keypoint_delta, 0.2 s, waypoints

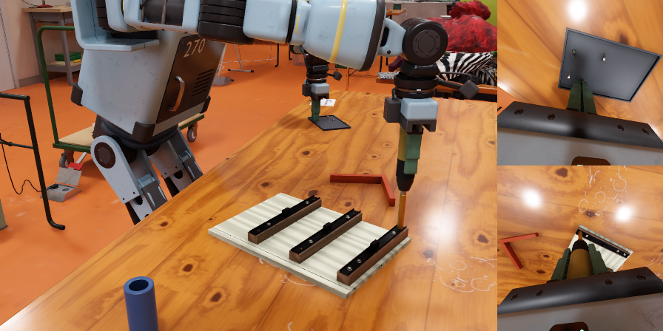R 274 312 788, 1 100 0, -5 0 -100, 32. L 219 456 1582, 0 100 -1, 24 -1 -97, 2. Base. Camera 471, -1 37 93, 100 2 0

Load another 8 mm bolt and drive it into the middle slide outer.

R499513499499500469502500533 L501500499499500505501500496 B500500500
